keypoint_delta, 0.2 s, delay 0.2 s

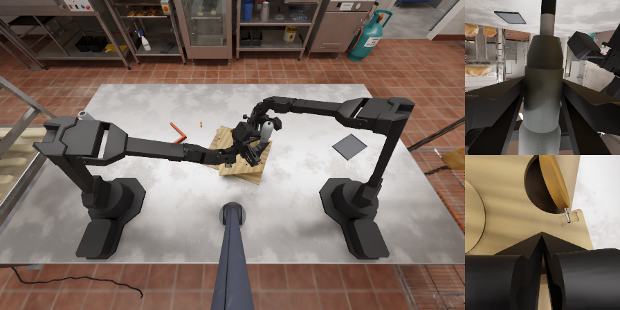R 72 603 478, -34 94 5, 15 0 99, 0. L 122 472 337, 87 19 46, -47 0 88, 29. Head 0 60. Camera 1412, 0 87 50, 100 0 0

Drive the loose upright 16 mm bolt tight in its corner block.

R500500500501500499501500499 L499505501504500491495499509
